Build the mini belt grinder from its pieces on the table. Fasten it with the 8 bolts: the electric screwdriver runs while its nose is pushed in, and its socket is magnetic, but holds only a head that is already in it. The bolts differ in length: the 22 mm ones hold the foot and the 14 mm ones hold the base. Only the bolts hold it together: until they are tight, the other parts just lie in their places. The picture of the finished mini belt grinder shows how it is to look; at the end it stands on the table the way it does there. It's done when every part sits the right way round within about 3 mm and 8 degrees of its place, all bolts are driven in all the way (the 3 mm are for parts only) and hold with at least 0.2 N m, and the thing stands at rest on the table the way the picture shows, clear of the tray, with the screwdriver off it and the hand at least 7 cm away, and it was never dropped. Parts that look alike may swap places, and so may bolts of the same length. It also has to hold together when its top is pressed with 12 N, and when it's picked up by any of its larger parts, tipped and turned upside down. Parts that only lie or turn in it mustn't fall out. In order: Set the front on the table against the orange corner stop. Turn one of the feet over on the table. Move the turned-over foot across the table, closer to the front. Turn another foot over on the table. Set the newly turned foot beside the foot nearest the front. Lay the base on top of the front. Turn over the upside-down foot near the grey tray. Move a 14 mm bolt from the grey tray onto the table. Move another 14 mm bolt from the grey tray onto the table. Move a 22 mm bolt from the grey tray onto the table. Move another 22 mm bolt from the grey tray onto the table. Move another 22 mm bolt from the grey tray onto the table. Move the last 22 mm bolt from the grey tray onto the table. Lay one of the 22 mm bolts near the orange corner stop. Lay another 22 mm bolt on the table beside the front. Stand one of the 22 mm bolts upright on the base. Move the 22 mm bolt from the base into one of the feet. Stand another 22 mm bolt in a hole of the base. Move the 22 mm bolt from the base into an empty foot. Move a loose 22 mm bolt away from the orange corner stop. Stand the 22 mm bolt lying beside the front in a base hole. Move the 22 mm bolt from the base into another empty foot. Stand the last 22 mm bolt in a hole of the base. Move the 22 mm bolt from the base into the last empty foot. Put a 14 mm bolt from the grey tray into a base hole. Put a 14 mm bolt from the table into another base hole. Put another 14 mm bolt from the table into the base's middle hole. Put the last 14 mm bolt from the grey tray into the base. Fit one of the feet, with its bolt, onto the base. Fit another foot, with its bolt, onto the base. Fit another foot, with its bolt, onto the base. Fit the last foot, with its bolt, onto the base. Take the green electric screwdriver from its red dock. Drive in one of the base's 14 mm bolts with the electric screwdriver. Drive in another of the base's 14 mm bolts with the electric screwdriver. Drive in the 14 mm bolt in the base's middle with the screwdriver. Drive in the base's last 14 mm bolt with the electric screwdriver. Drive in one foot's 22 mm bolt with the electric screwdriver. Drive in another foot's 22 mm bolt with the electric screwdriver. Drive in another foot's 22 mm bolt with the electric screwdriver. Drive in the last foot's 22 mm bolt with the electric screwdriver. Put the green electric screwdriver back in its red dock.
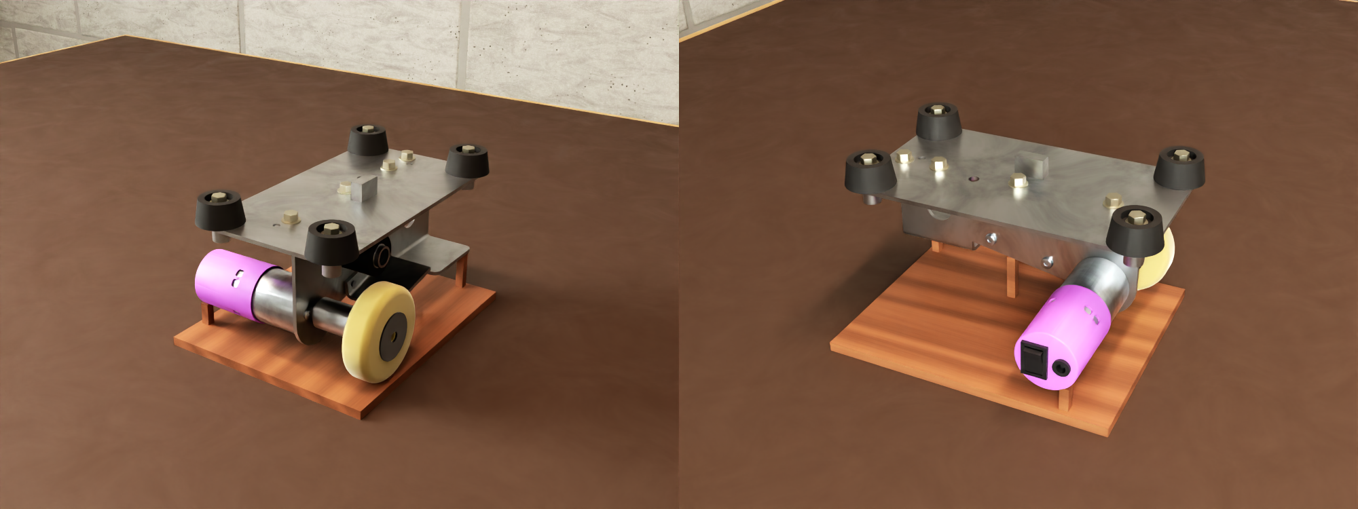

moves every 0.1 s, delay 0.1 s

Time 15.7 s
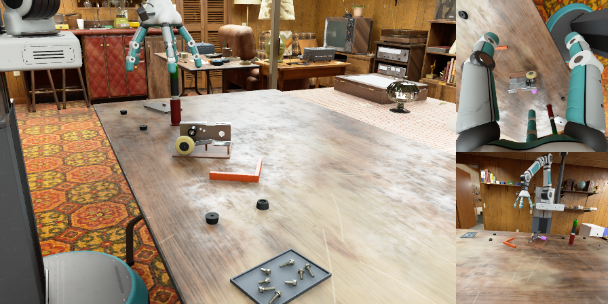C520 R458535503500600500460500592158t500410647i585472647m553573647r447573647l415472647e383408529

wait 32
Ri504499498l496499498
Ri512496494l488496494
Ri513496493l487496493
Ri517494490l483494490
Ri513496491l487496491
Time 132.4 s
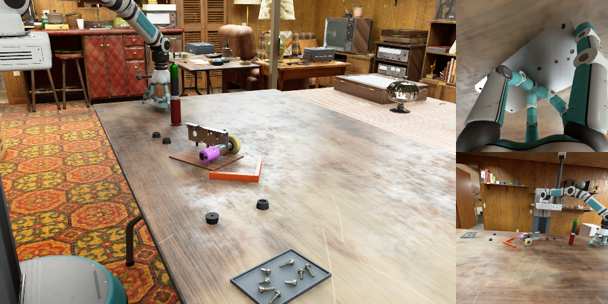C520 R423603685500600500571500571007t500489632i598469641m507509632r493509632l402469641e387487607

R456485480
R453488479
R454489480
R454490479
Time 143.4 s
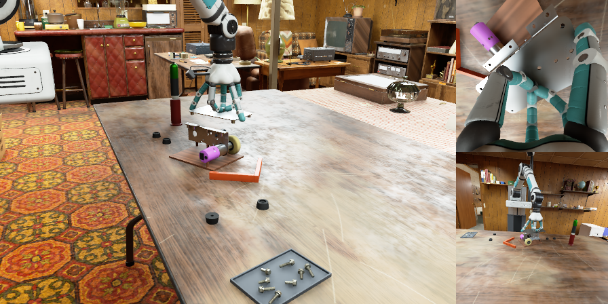C520 R494578548500600500561500579006t500490632i597469641m507510633r493509633l402469641e441449491

R483504479500501501500r512493488
R483505479
R488506484
R494508491t500508494
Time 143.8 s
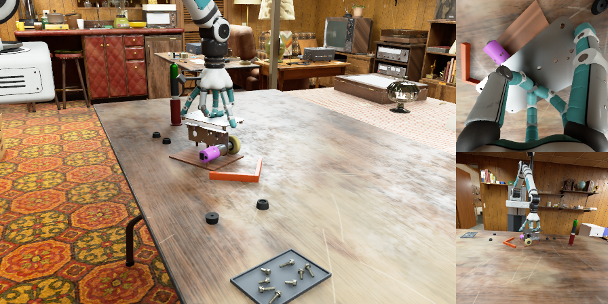C520 R488580541499600500562501579006t500490632i597469641m507510633r493509633l402469641e439444488

R498508497
R499506499
R499502500
hold
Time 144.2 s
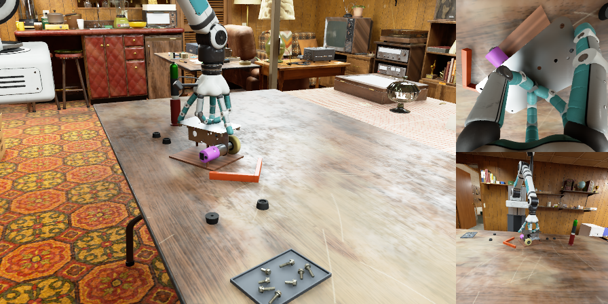C520 R486585538498600500562501579006t500490633i597469641m507509633r493509633l402469641e440446488

hold
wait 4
R500499498
R500500498
hold
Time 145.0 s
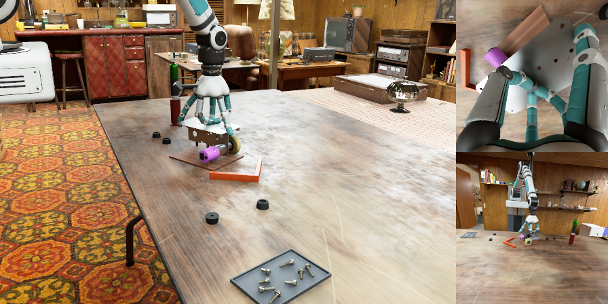C520 R486585538498600500562501579006t500490633i597469641m507509633r493509633l402469641e440446489

R499499499
R499499499
R499500500
hold
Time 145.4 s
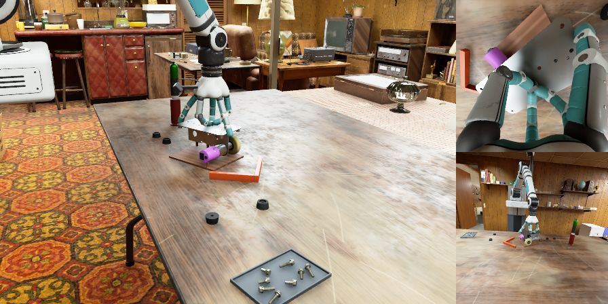C520 R486586538498600500562501579006t500490633i597469641m507509633r493509633l402469641e440446489

R499500499
hold
R499499498
hold
